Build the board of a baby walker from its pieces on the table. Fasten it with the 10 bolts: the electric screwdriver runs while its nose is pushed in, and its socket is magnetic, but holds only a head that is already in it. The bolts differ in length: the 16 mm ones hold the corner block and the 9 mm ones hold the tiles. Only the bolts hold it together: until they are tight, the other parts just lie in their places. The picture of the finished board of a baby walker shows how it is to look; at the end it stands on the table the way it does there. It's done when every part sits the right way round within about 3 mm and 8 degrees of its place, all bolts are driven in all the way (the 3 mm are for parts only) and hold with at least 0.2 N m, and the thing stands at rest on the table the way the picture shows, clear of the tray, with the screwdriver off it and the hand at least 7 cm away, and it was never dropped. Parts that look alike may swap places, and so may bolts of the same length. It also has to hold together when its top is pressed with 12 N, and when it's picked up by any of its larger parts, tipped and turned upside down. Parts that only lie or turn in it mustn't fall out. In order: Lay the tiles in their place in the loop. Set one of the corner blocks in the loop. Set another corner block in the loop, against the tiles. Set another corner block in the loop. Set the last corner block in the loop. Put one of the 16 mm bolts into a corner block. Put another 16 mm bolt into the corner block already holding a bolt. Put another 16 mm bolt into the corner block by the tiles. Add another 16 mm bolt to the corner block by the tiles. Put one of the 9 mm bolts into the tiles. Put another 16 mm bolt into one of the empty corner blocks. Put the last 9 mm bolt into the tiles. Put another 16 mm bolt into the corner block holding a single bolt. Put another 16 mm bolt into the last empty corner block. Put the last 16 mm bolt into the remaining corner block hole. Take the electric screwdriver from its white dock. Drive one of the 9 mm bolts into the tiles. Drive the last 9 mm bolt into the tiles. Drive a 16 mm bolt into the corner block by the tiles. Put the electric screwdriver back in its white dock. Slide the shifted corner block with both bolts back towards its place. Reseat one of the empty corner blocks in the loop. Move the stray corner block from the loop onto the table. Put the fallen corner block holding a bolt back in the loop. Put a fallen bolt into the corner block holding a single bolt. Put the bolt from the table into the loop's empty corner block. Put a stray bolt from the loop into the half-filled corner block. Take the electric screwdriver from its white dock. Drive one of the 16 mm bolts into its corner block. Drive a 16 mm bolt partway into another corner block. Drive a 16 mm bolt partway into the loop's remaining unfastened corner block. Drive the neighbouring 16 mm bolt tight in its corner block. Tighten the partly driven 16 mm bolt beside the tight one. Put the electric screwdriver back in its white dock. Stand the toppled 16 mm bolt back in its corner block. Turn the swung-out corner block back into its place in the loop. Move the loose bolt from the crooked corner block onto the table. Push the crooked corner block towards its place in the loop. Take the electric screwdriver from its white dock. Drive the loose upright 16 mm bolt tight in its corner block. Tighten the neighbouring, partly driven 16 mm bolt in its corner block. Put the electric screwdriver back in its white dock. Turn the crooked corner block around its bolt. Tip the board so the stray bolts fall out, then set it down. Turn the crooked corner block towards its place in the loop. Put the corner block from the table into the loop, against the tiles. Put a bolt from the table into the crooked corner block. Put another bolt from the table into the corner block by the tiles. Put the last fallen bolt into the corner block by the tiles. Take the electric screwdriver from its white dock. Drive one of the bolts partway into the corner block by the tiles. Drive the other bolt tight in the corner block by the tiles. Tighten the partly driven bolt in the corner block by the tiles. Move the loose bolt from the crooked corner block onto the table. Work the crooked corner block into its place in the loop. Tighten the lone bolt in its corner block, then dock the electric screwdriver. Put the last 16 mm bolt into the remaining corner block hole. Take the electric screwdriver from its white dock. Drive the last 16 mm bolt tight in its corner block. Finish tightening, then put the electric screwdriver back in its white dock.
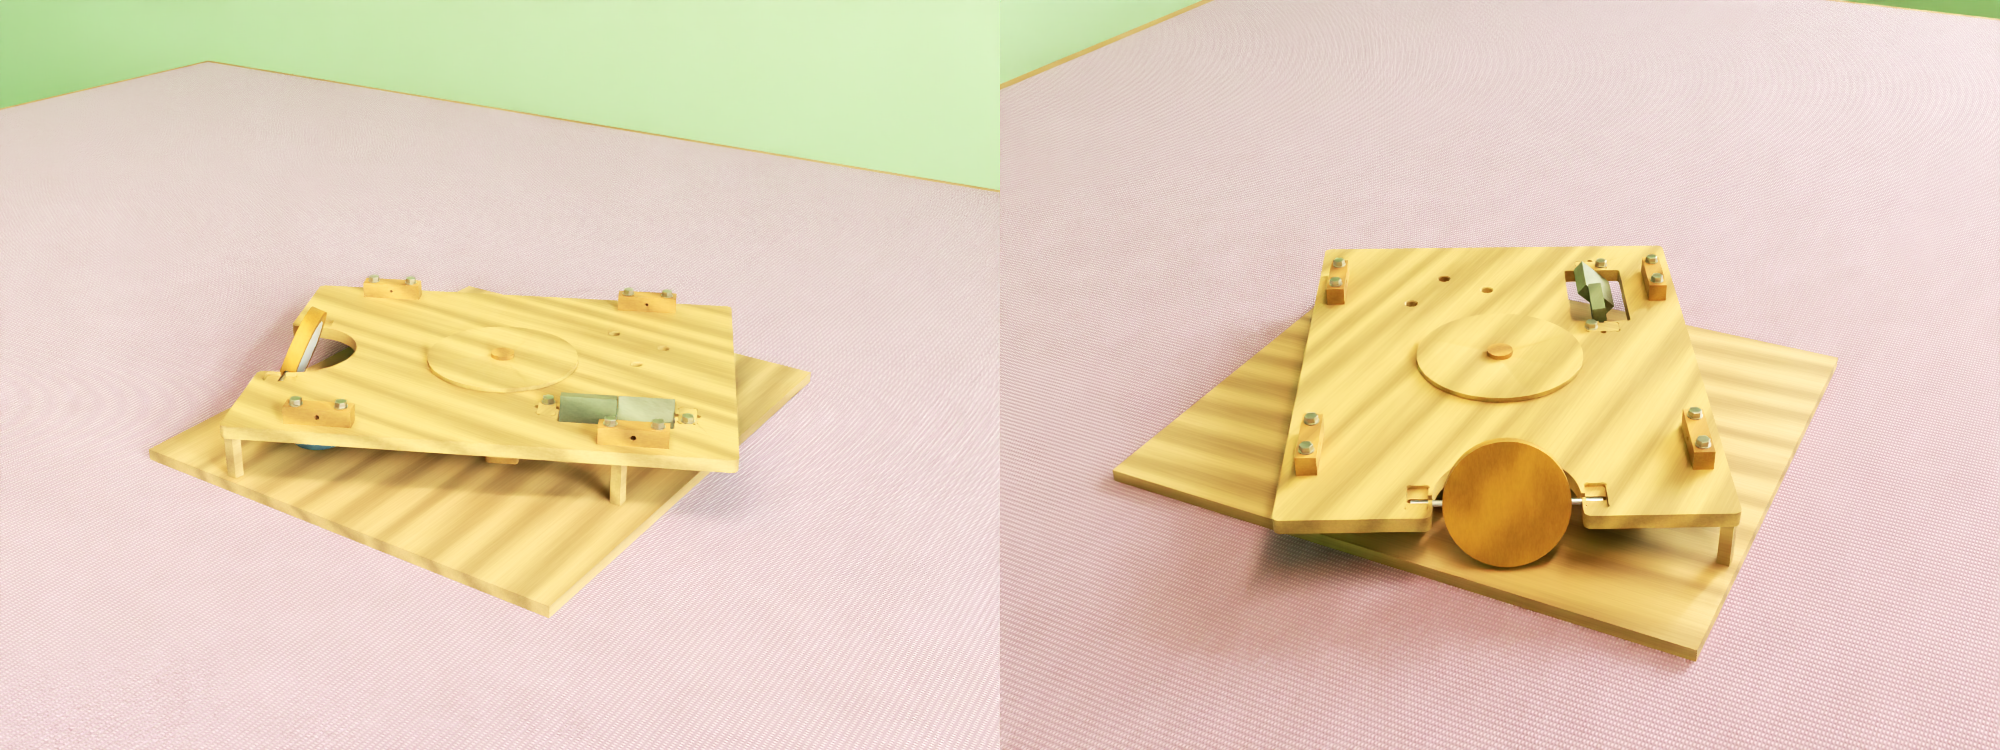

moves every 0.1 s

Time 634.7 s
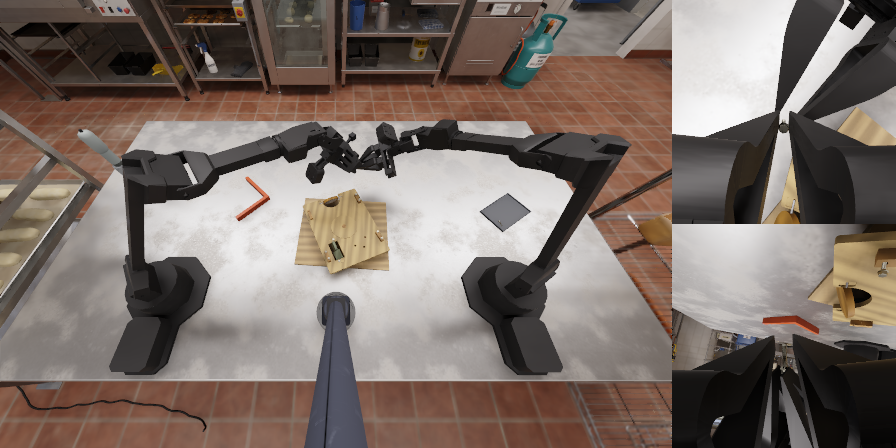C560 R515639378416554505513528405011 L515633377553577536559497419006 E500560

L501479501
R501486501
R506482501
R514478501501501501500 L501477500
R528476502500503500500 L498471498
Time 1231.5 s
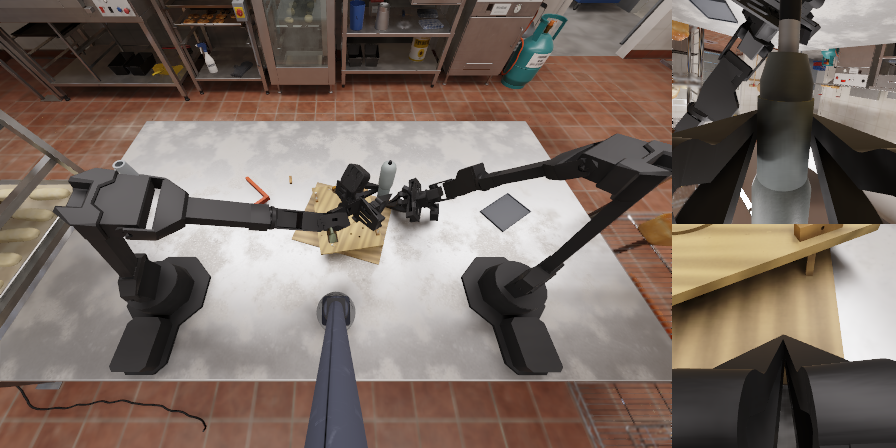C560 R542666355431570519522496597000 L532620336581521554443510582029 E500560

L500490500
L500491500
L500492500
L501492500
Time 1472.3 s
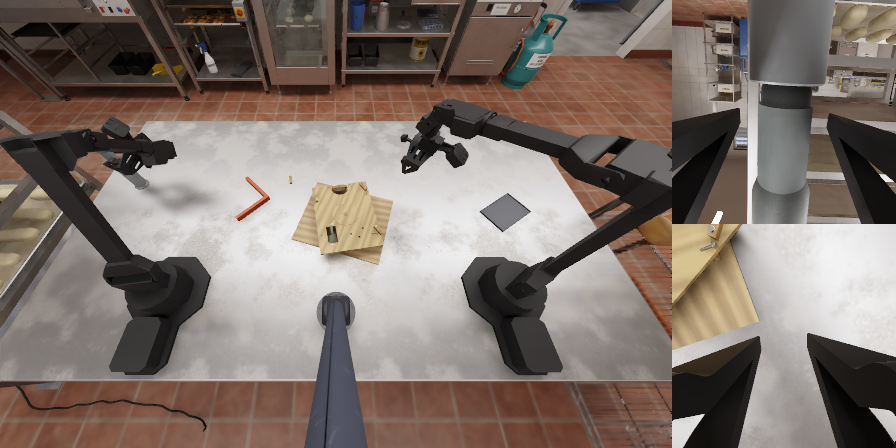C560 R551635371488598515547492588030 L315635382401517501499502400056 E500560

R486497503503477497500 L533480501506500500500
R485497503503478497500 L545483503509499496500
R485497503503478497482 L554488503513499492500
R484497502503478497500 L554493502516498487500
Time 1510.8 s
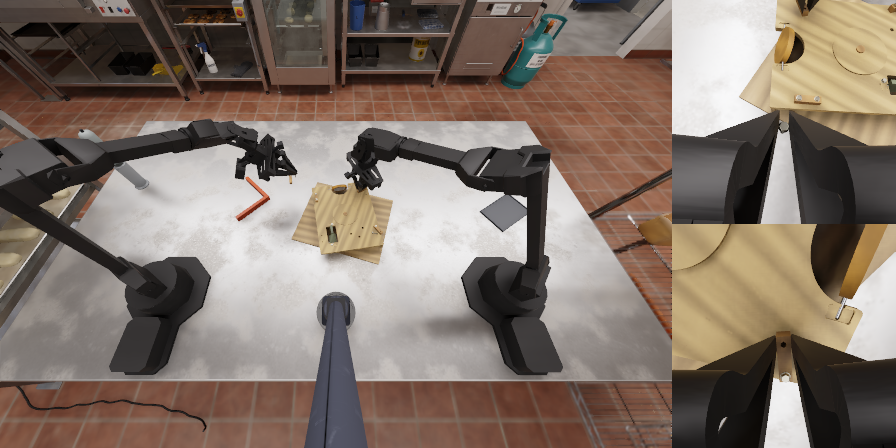C560 R517657368497600504448495585008 L467635367564576512519499402006 E500560

R497485499503489503500
R497485499503489502500
R497485499503489502500
R497486499503489502500
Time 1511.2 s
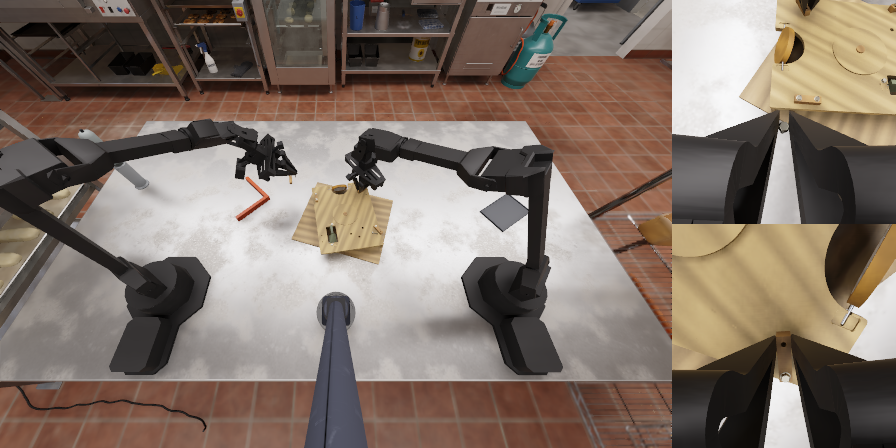C560 R517657368497600504438495579008 L467635367564576512519499402006 E500560

R497486499503489502500
R498486499503489503500
R498486499503489503500
R498486499503489503500
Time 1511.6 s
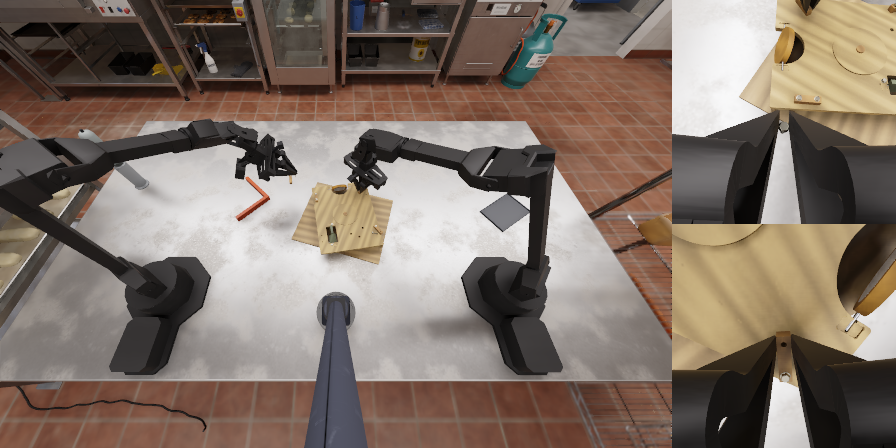C560 R517657367496600504429494571008 L467635367564576512519499402006 E500560

R498487499503489502500
R498487499503490502500
R498487499503489502500
R498487499503489502500
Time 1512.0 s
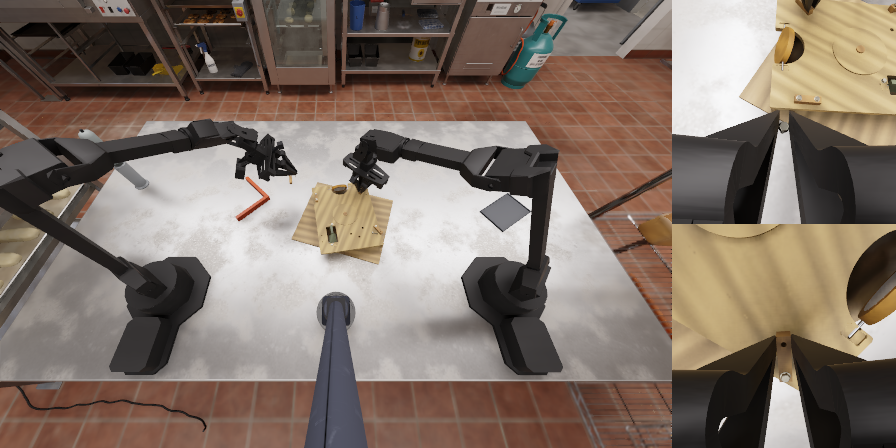C560 R518657367496600505422494562008 L467635367564576512519499402006 E500560

R498486499502489502500
R498486499502489502500
R499486500502489502500
R499486501503489502500
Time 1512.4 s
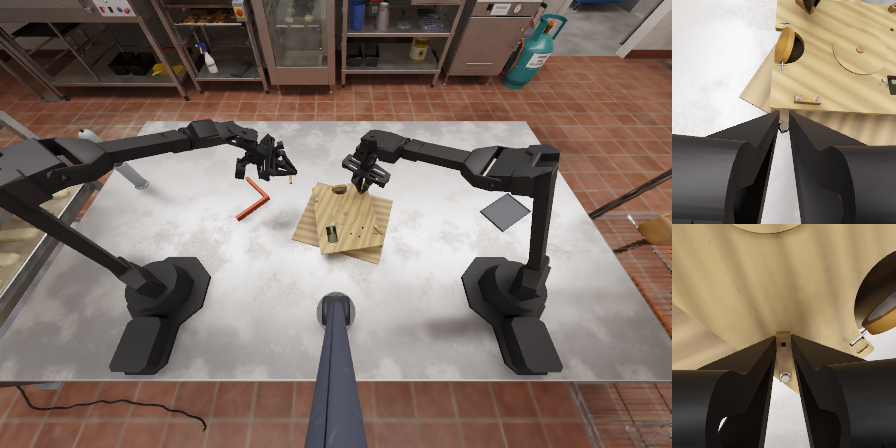C560 R518657366496600504415495553008 L467635367564576512519499402006 E500560

R500486501503490502500
R500486502503490502500
R500486502503490502500
R500486502503490502500
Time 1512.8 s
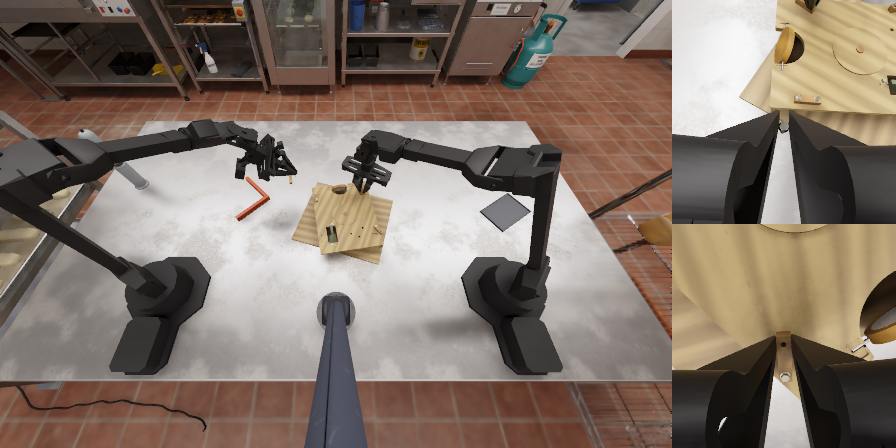C560 R519657366497600504410495543008 L467635367564576512519499402006 E500560

R500486502503490503500
R500486502503490503500
R499487502503491503500
R499487502502494502500
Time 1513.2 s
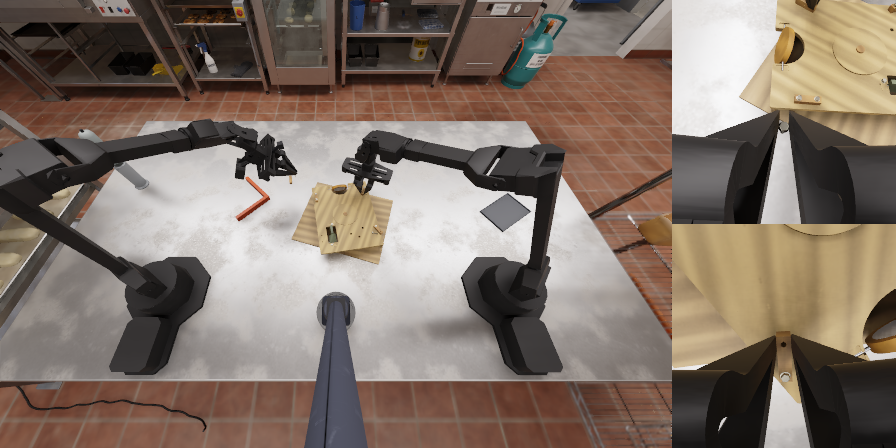C560 R519657366496600505405495532008 L467635367564576512519499402006 E500560

hold
hold
hold
hold
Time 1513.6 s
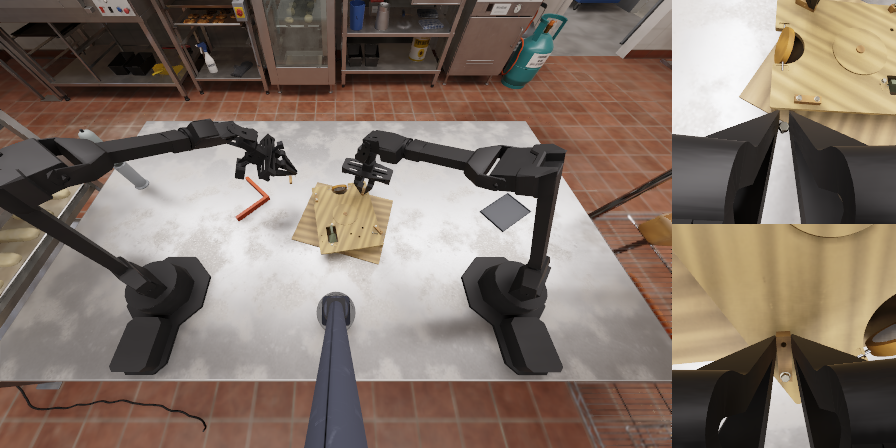C560 R519657366496600505405495530008 L467635367564576512519499402006 E500560

R498487502502499503500
R498487502502496502500
R499487502502493502500
R500487502503490502500
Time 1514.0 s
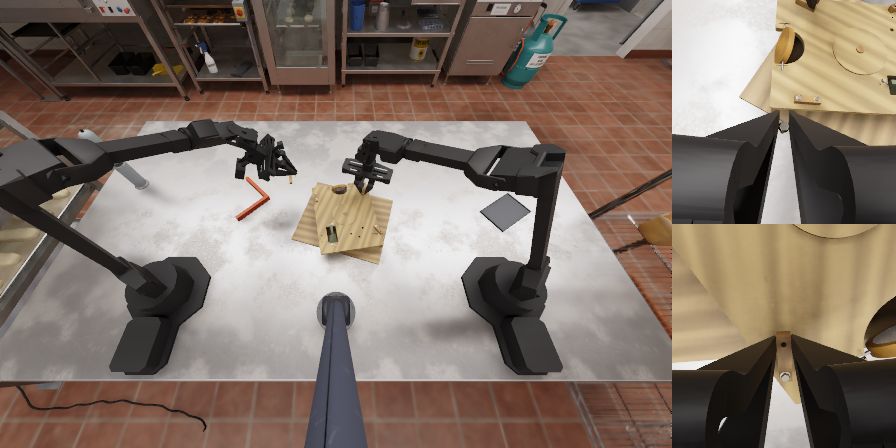C560 R519657366497600504404495527008 L467635367564576512519499402006 E500560

R500487502503489502500
R500487502503489502500
R500487502503490502500
R500487502503490502500
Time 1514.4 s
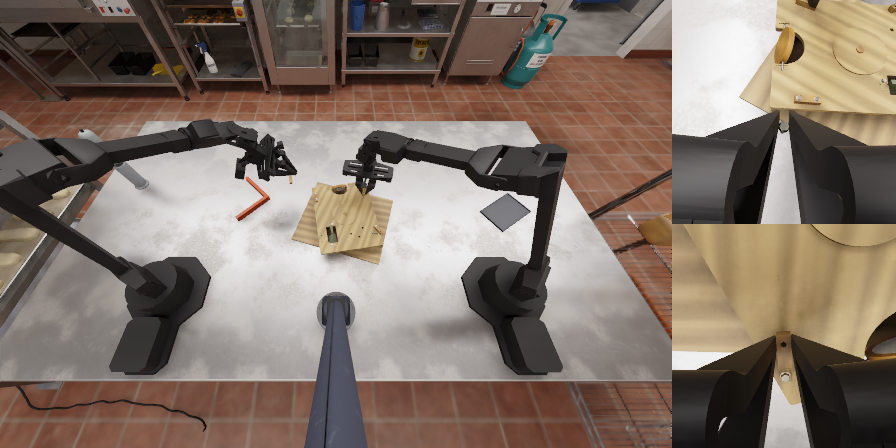C560 R520657366497600504401496515008 L467635367564576512519499402006 E500560

R500487502503490502500
R500487502503490502500
R500487502502490502500
R500487502502490502500
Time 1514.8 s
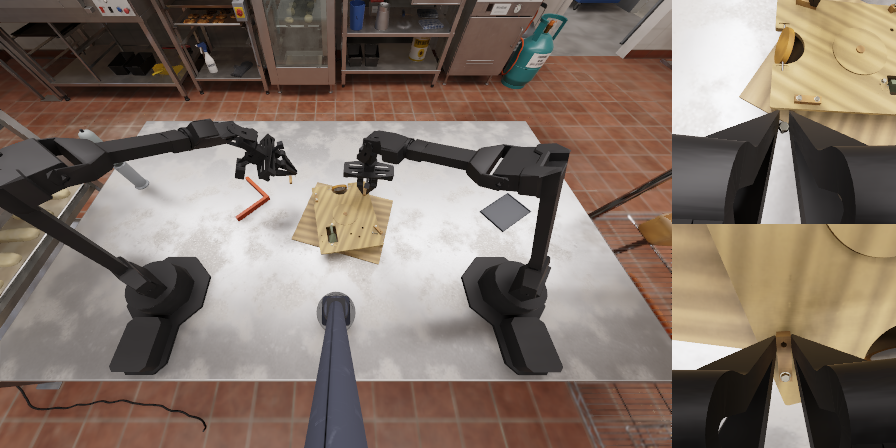C560 R521657365497600505400496504008 L467635367564576512519499402006 E500560

R500487502502490502500
R500487502503489502500
R500487502503489503500
R500487502503490503500
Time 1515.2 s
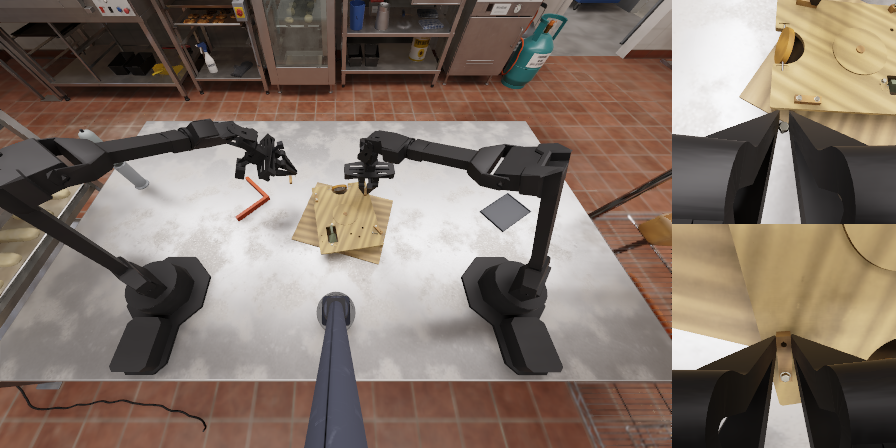C560 R521657365497600505400497492008 L467635367564576512519499402006 E500560

R499487502503491502500
R499487502502492502500
R499487502502493502500
hold
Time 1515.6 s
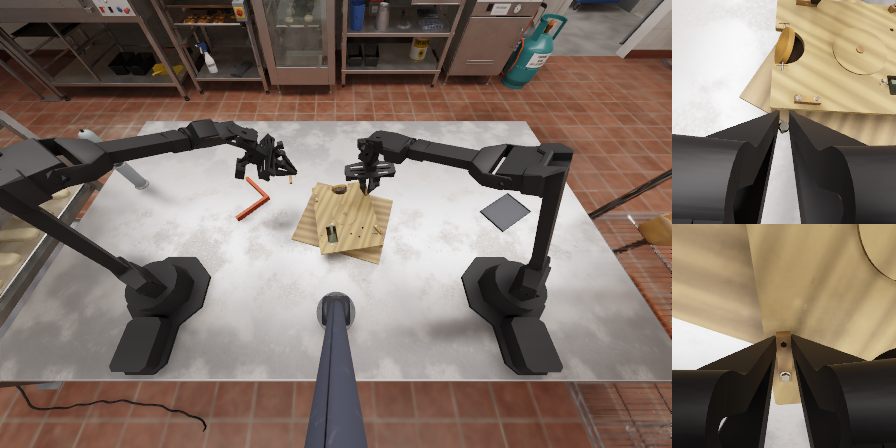C560 R522657366496600505402497483008 L467635367564576512519499402006 E500560

R498487502502497503514
R498487502502499503511
hold
R498487502
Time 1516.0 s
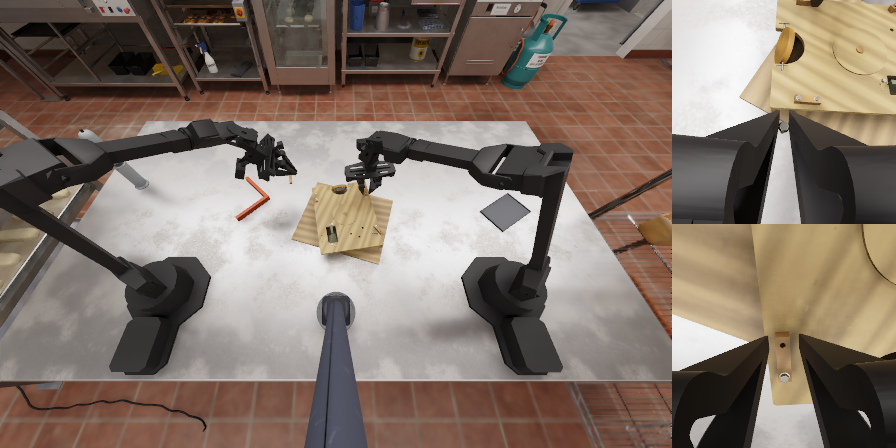C560 R522657365496600505402497480019 L467635367564576512519499402006 E500560

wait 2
R498484502
R497479503
R496473504503500503500
R496468505
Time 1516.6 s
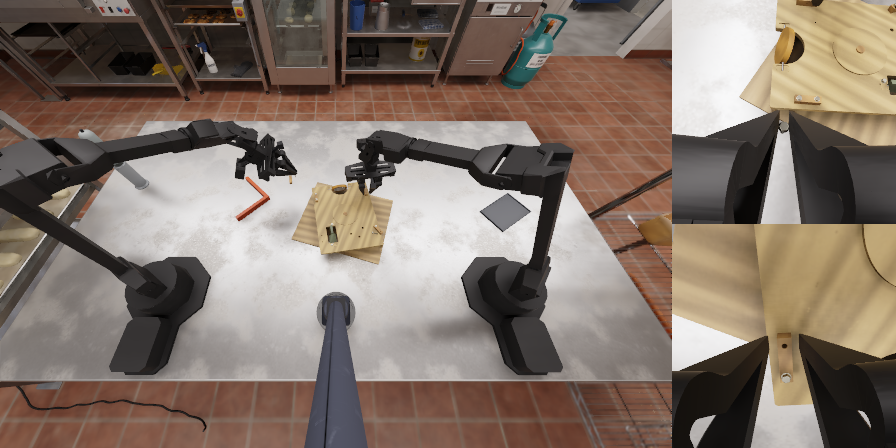C560 R522657365497600504402498480019 L467635367564576512519499402006 E500560

R495467505
R496469505
hold
hold
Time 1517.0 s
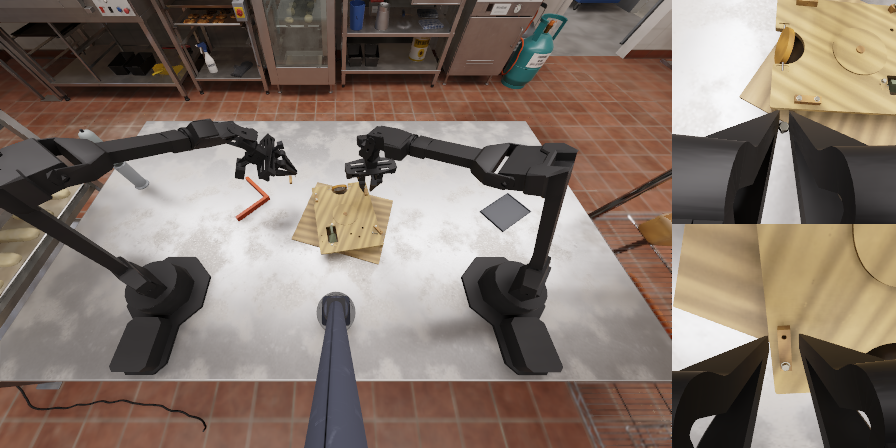C560 R522654365497600504402498480019 L467635367564576512519499402006 E500560

hold
hold
hold
hold
hold
hold
hold
hold
hold
hold
hold
hold
hold
hold
hold
hold
R496480504503500504500
hold
hold
hold
hold
hold
R496480504
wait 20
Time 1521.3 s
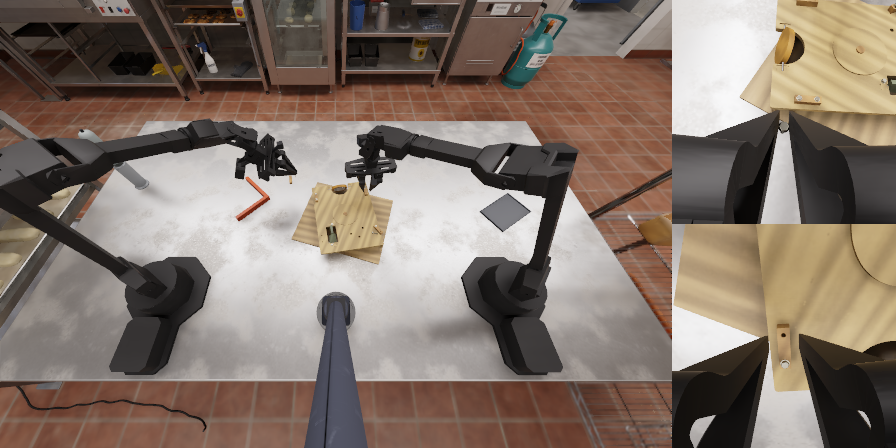C560 R522653366497600504402498480019 L467634367564576512519499402006 E500560

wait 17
R497480504
R496474503503501504500
R496467502503502504500
R495460500503507505500
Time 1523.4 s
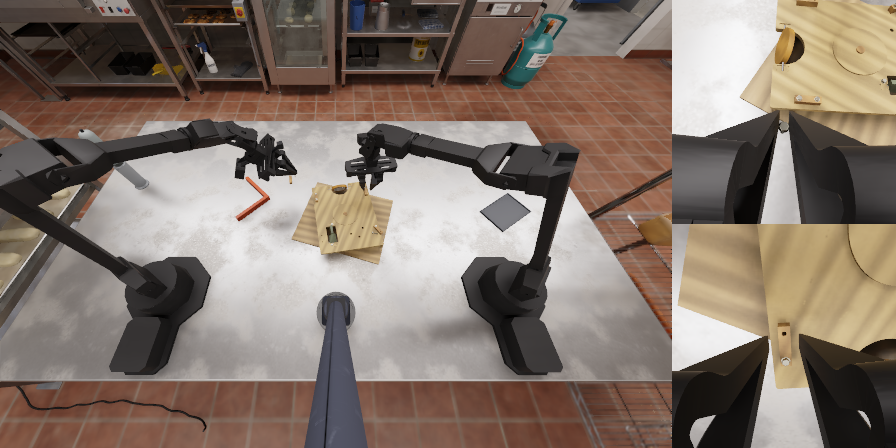C560 R522651365497600504402498482019 L467634367564576512519499402006 E500560

R495458498503513505500
R496465495502518504500
R496473492501520504500
R496478493501521504500
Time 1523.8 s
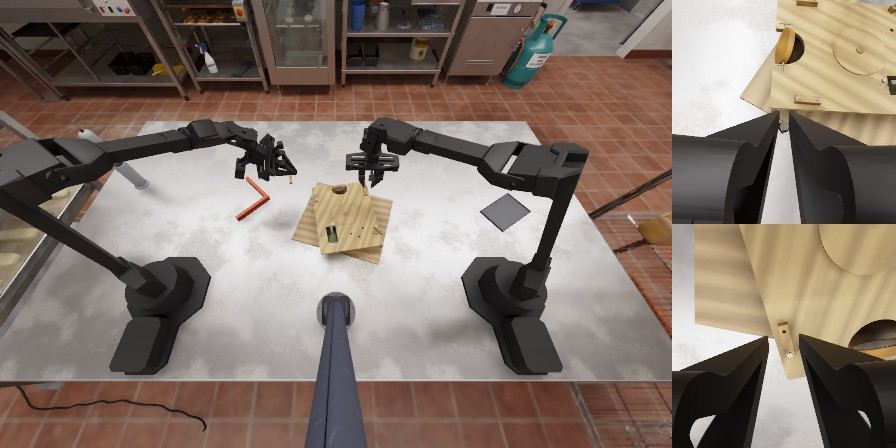C560 R522647363497600504400497502019 L467634367564576512519499402006 E500560

R496481494502522505500
R497483493501523505500
R497484492501523504500
R496484492501523504500
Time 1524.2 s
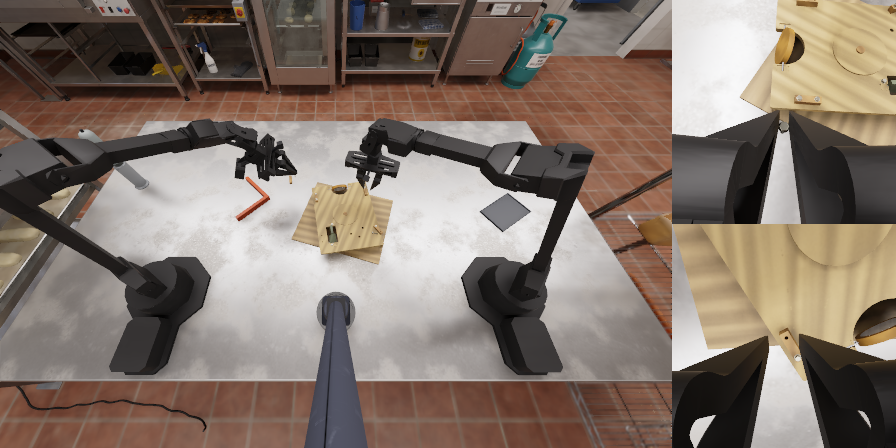C560 R521646361497600504405496529019 L467634367564576512519499402006 E500560

R496484492501522504500
R496484492501522504500
R497483493502522505500
R497484493502523505500
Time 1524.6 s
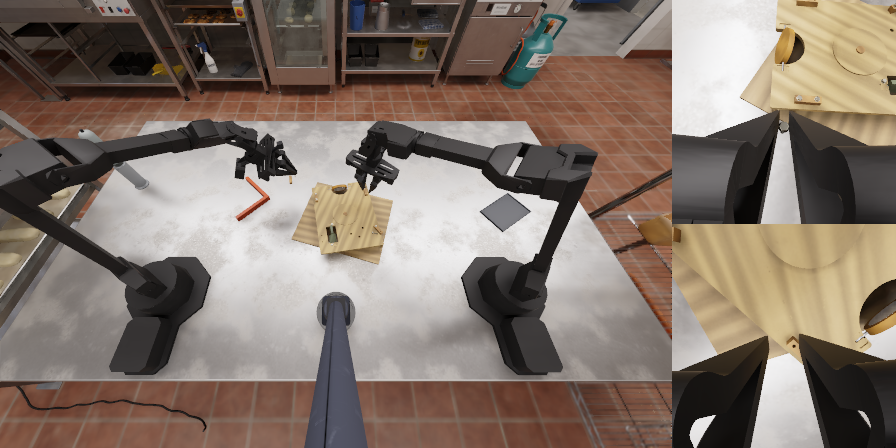C560 R521646359497600504416495554019 L467634367564576512519499402006 E500560

R497484493502523505500
R497485492501523504500
R497484492501522504500
R497484492501522504500
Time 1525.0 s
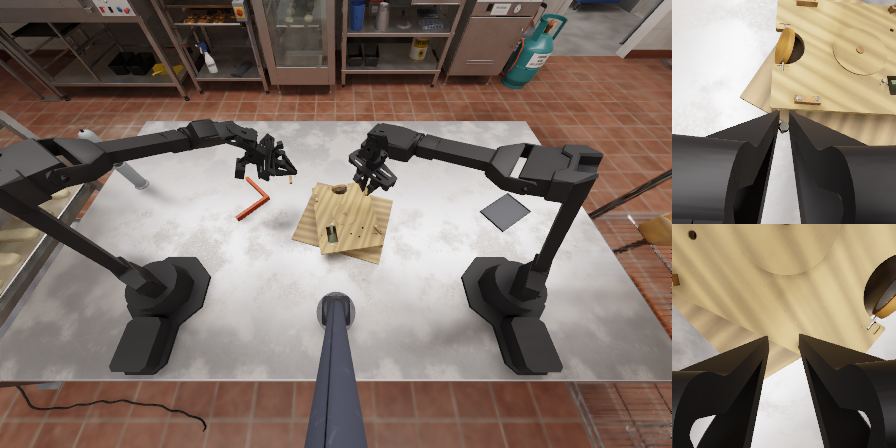C560 R520646356497600504434495575019 L467634367564576512519499402006 E500560

R497484493501522505500
R497484493501523505500
R497484493501523505500
R497484492501523504500
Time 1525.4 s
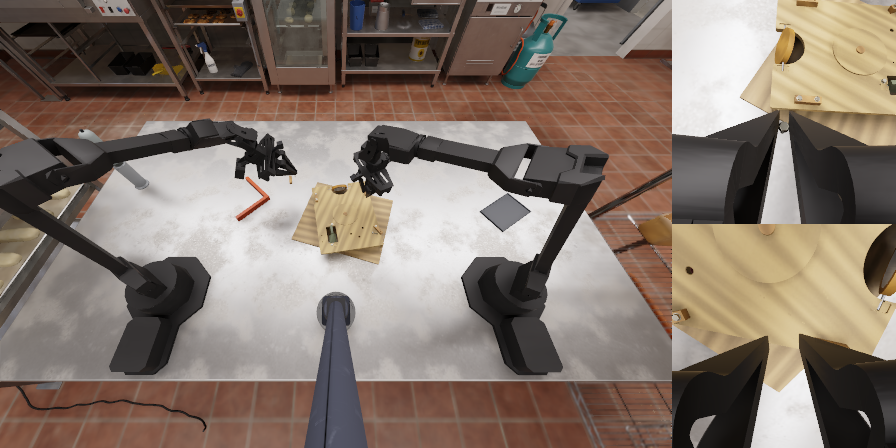C560 R520645354496600504456495590019 L467634367564576512519499402006 E500560

R497485491501522504494
R497485491501522504500
R498486492501522505500
R499486493501522505500
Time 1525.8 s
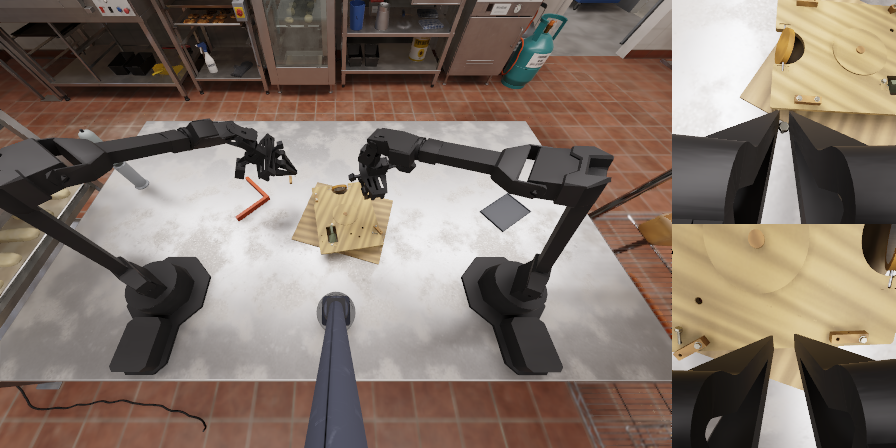C560 R520645351496600504482495598013 L467634367564576512519499402006 E500560

R499486493501522505500
R498486493500523504500
R497486492500523504500
R497486492500523504500
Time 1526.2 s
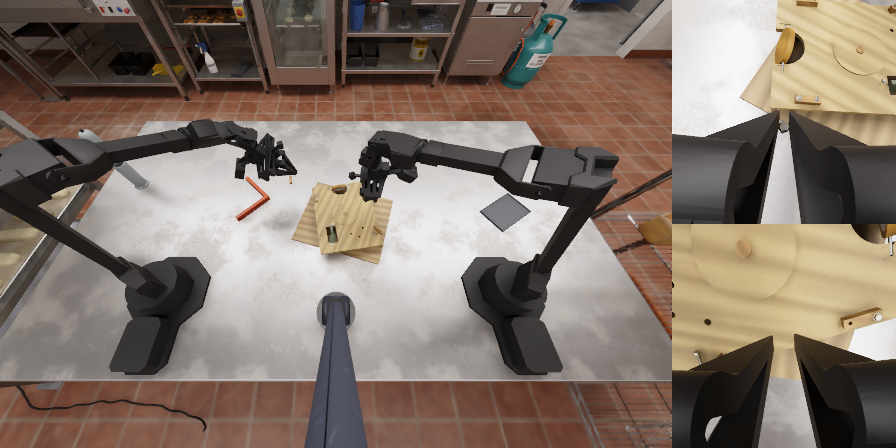C560 R520646349496600504509497600013 L467634367564576512519500402006 E500560

R498486491500522504500
R498485492501522505500
R498486492501522505500
R498486492501523505500
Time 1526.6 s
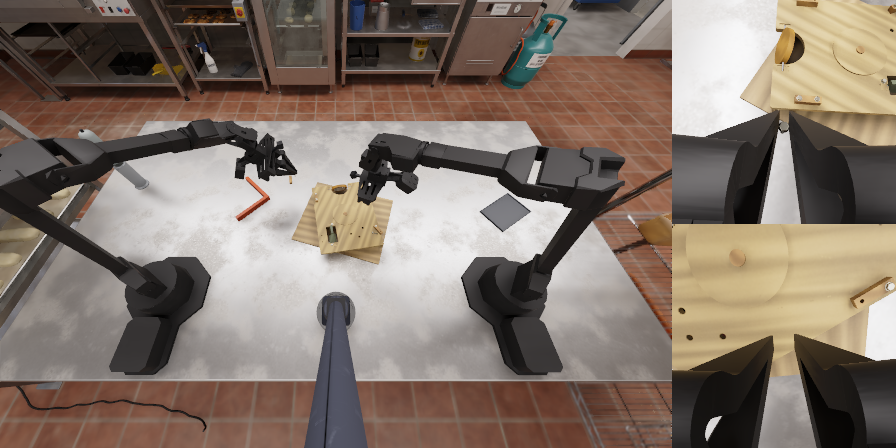C560 R520646347496600504535498594013 L467634367564576512519500402006 E500560

R498486492500523504500
R498486492500523504500
R499486492500522504500
R499487491500522504500
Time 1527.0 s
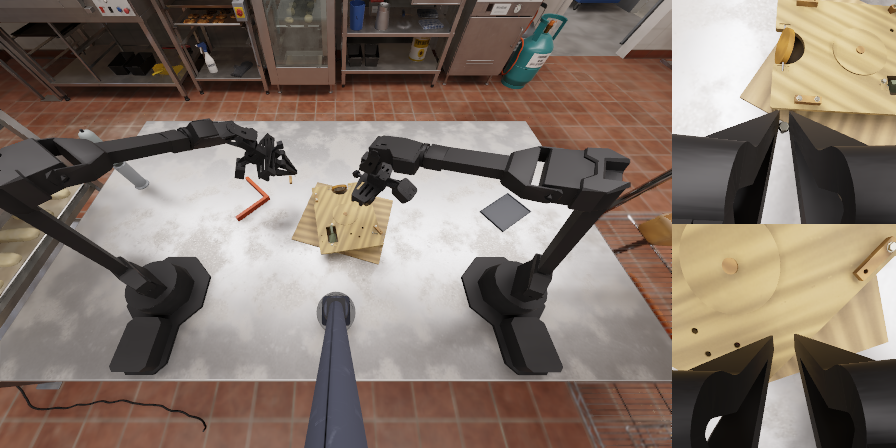C560 R520646345496600503559499581013 L467634367564576512519500402006 E500560

R499487491501523504500
R499487492501523505500
R499487492501523505500
R499487493501522504500
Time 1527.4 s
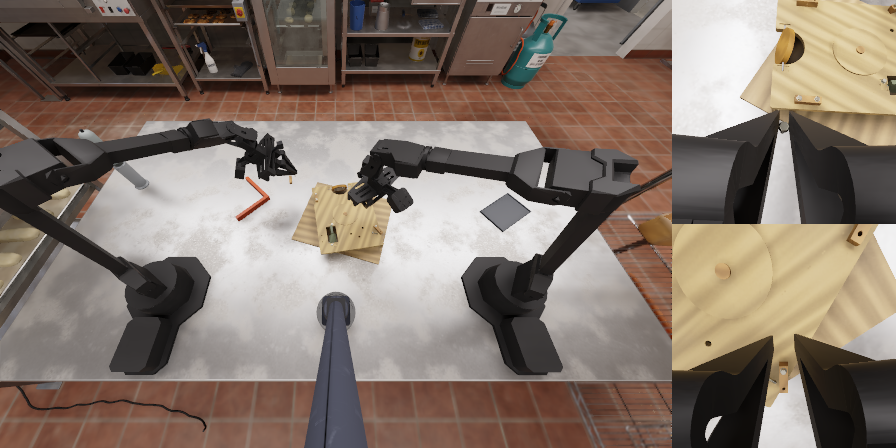C560 R520646342496600504579501562013 L467634367564576512519500402006 E500560

R499487493500522504500
R499487492500522504500
R499487492500522504500
R499487492500523504500
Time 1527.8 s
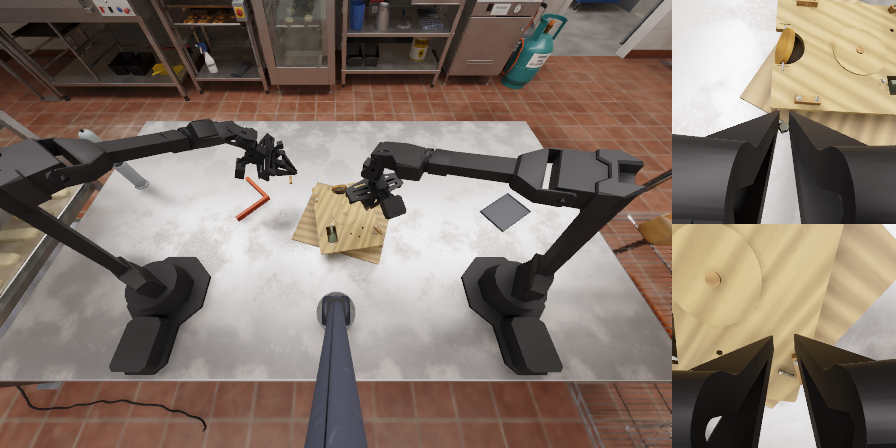C560 R521646340496600503592502539013 L467634367564576512519500402006 E500560

R498488492500523504500
R498488493500523505500
R499488493501523505500
R499488493501522504500
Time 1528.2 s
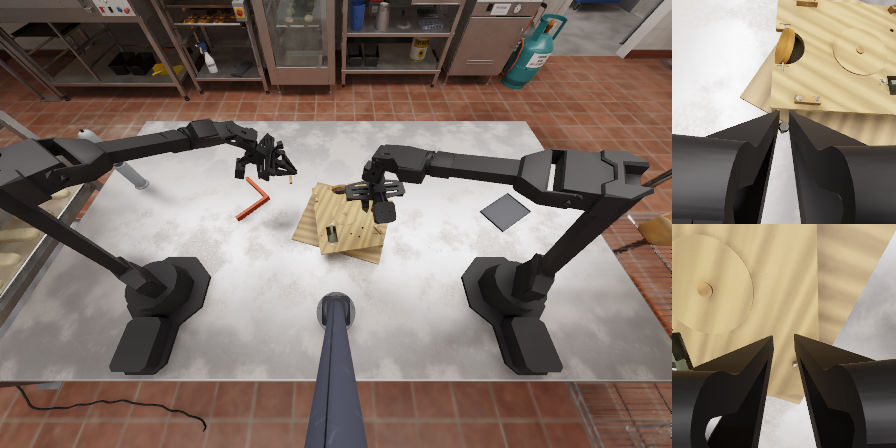C560 R521646338496600503599504512013 L467634367564576512519500402006 E500560

R499488492500522504500
R499488492500522504500
R499488492500523504500
R499488492500523504500
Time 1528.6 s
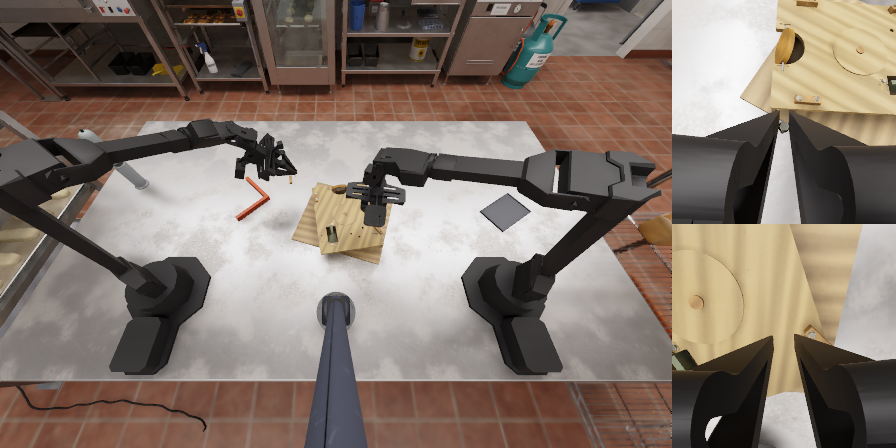C560 R521646335496600503599504485013 L467634367564576512519500402006 E500560

R499488492500522504500
R500488492500522504500
R500488493500523504500
R500488493500523504500
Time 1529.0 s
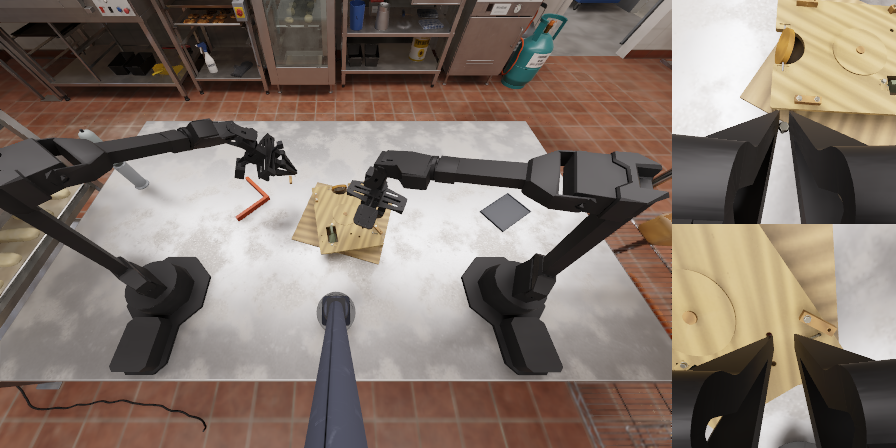C560 R522646333496600503591505459013 L467634367564576512519500402006 E500560

R499489492501522504500
R500489492501521504500
R500490493501521504500
R500489494500520504500
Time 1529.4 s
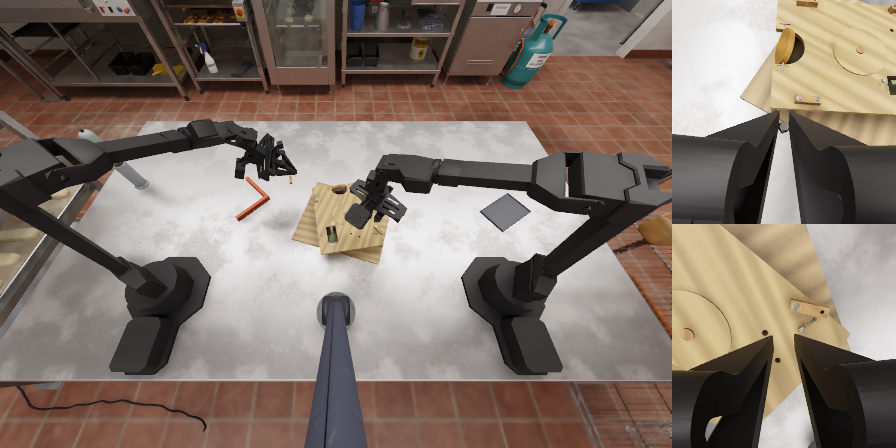C560 R522646330496600503578505437013 L467634367564576512519500402006 E500560

R500489495500520504500
R500488494500520504500
R499489494500520504500
R499489493500519504500
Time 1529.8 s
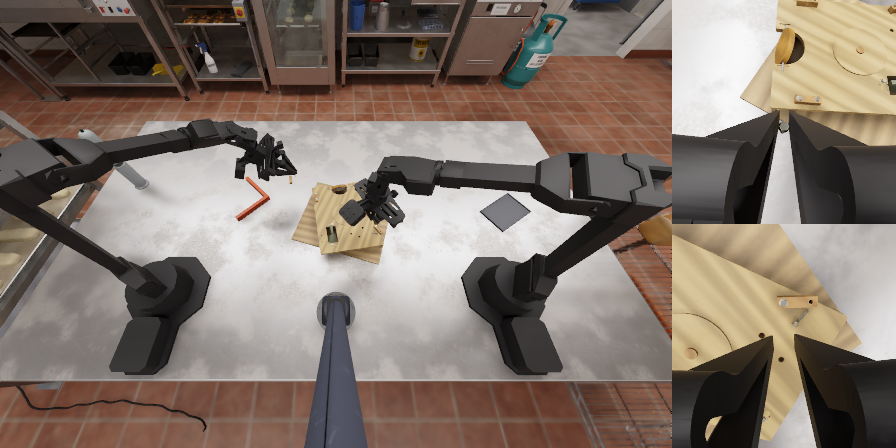C560 R523646329496600503561505421013 L467634367564576512519500402006 E500560

R499491494500518504500
R499492494500517504500
R499497494500516504500
R499507494500515503500
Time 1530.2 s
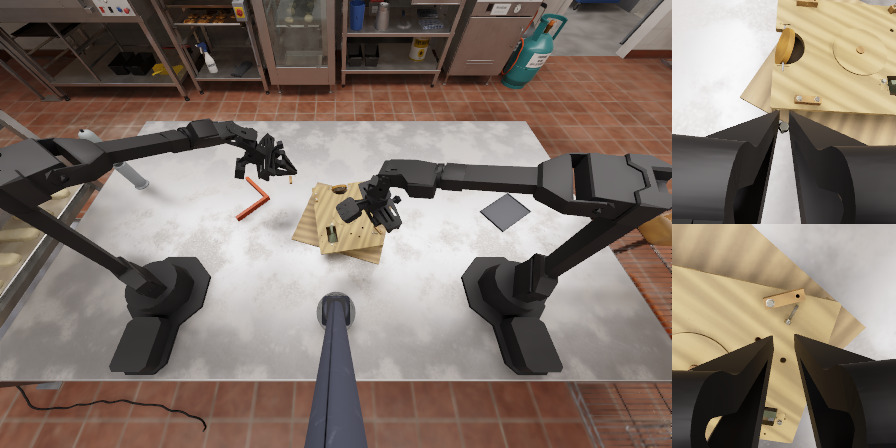C560 R523647327496600503543504410013 L467634367564576512519500402006 E500560

R498516495500512501500
R498518497500507501500
R499518498500503500500
R499511499
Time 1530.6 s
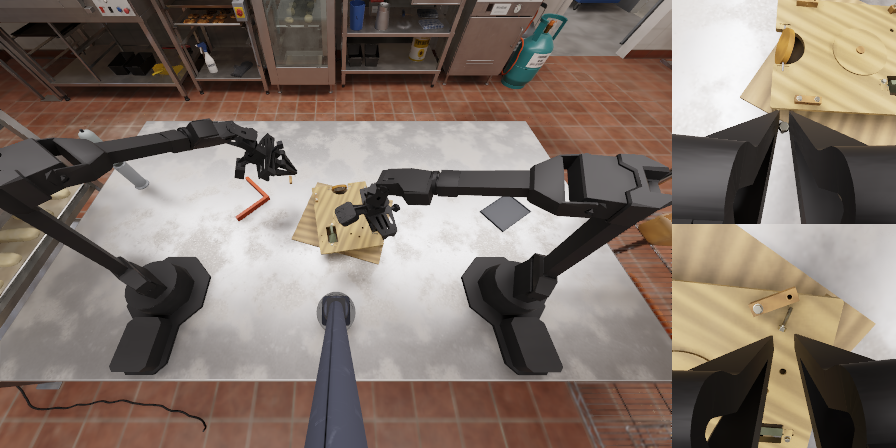C560 R523653326496600503536504407013 L467634367564576512519500402006 E500560

R499505500
hold
hold
hold
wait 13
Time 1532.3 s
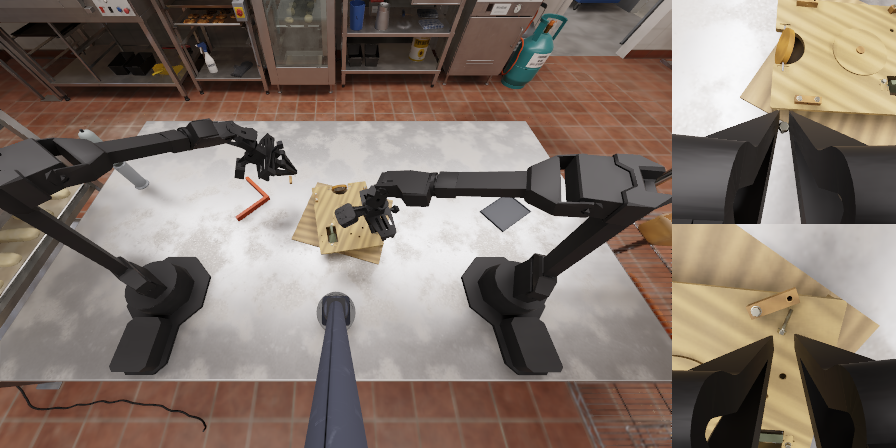C560 R523654326496600503535504407013 L467634367564576512519500402006 E500560

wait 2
R500500501
R500503501
R501506502
R501507502
R501506502
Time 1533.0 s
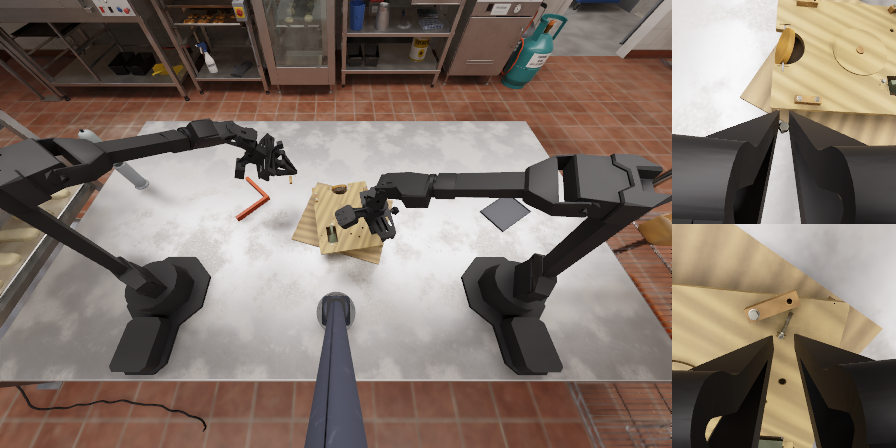C560 R523656326496600503535504407013 L467634367564576512519500402006 E500560

R500505502
R500503502
R500502502
R500502502
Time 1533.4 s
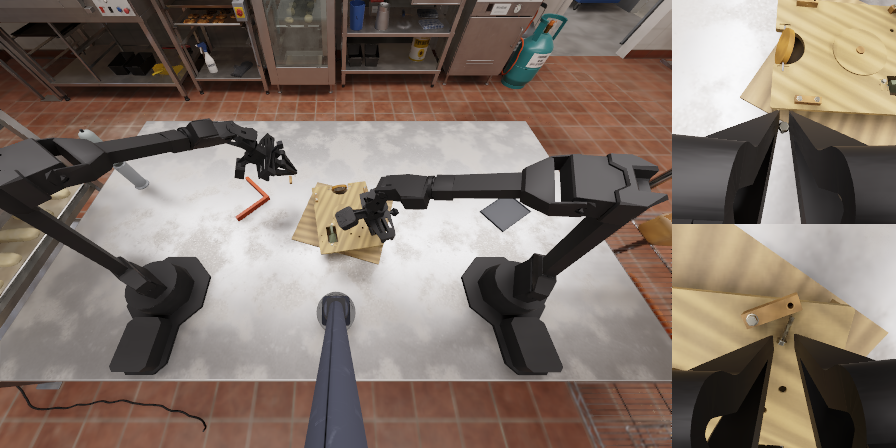C560 R523658326496600503535504407013 L467634367564576512519500402006 E500560

R500502502
R500502502
R500502501
hold
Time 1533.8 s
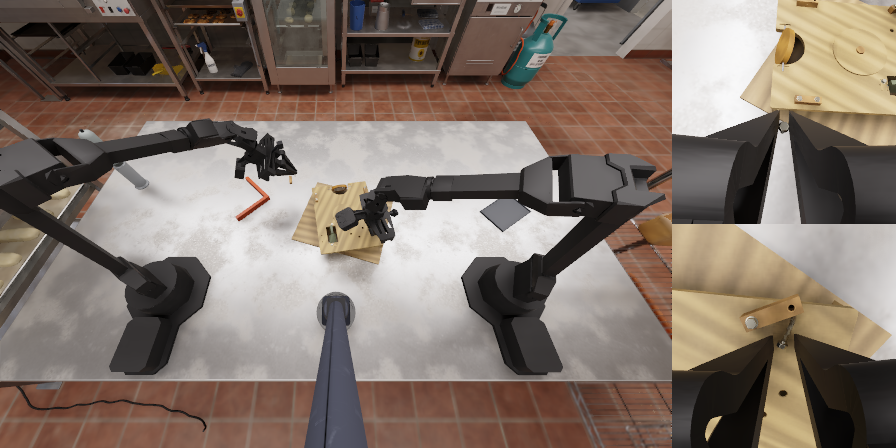C560 R523659326496600503535504407013 L467634367564576512519500402006 E500560

hold
R500500501500500501486
hold
hold
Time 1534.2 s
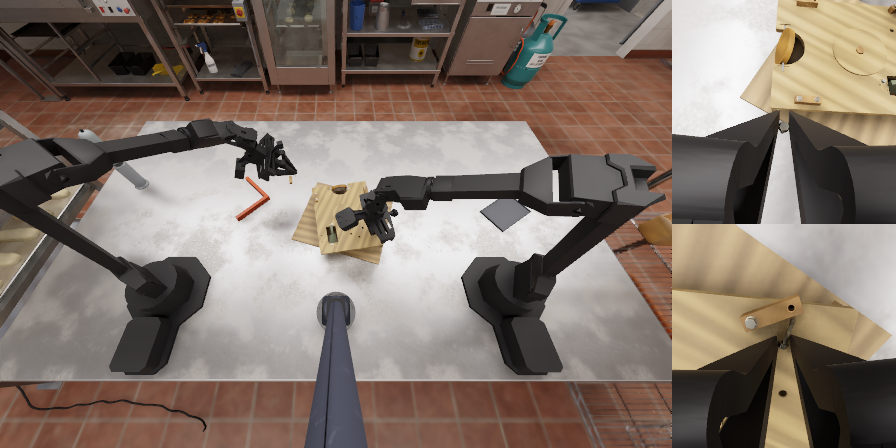C560 R523659326496600503536504407006 L467634367564576512519500402006 E500560

hold
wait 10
R500498502
R497488503501500502500
R495475505502500504500
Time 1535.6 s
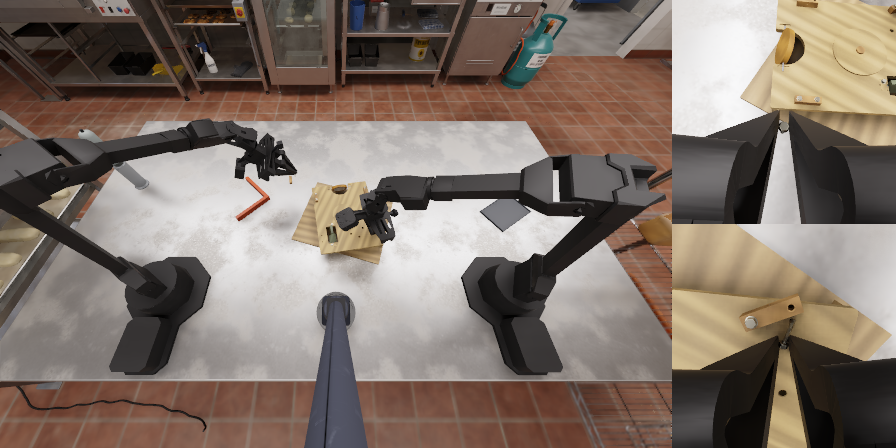C560 R524659326496600502536504407006 L467634367564576512519500402006 E500560

R496463510502502504500
R497453519502504505500
R502460534502509503500
R508473548501513502500
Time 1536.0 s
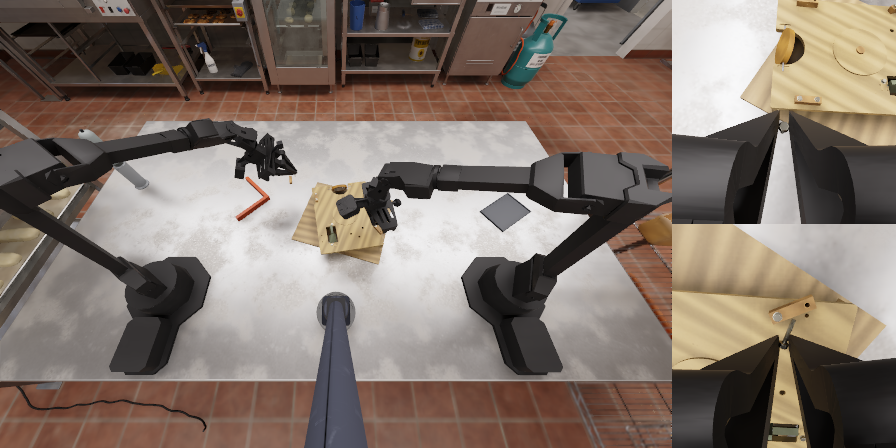C560 R524650332495600503531504405006 L467634367564576512519500402006 E500560

R513485559501516501500
R516495564501517501500
R519501564501517501500
R521502563502516502500
